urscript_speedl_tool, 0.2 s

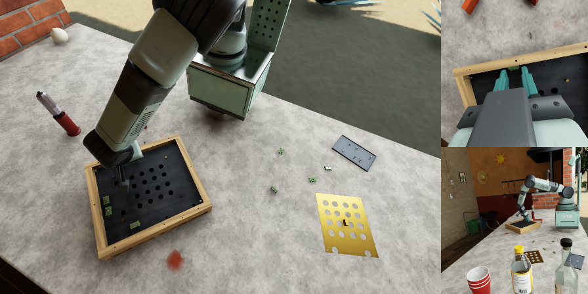R -256 578 317, -18 91 37, 90 1 43, 31. Camera 644, 5 84 54, 100 -6 0

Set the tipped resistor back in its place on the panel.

speedl(in_tool([-0.005, 0.000, 0.008, -0.02, 0.00, 0.04]), a=5)
rq_move(171)
